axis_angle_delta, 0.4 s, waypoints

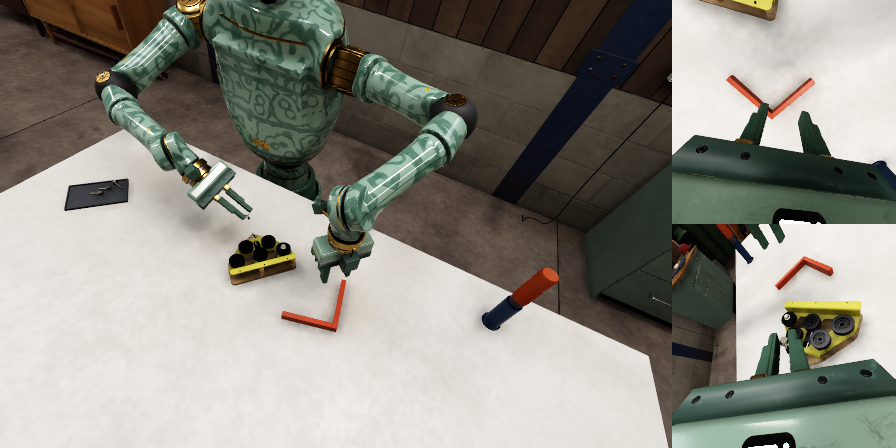R 455 163 127, -7 86 -51, 93 -12 -34, 14. L 497 435 133, 0 0 -100, -76 65 0, 43. Base. Camera 852 522 711, -63 -19 -75, -44 89 14

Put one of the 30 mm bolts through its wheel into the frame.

right position: -0.7 4.7 -1.2; rotation: 0.32 -0.82 0.48 21.1; gripper: 0.0
left position: 0.0 0.0 0.0; rotation: -0.83 -0.48 -0.27 0.1
